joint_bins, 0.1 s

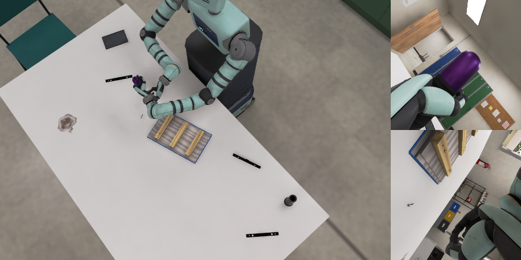R joints 58 21 -67 104 10 -98 33, 546 3 135, 79 -50 -34, 54 84 0, 0, tips 15 34 90, 16 43 91, 6 37 59. L joints 56 9 -7 65 145 -91 49, 524 -28 310, -71 -65 25, -68 73 -6, 0, tips 31 -52 87, 16 -28 63, 4 -27 62. Torso joints 219. Base. Camera 833 875 1909, -19 -29 -94, -76 65 -5

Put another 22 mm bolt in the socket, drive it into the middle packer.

128 128 128 128 128 128 128 0 128 128 128 128 128 128 128 128 128 128 128 128 128 128 128 128 0 128 128 128 128 128 128 128 128 128 128 128 128 128
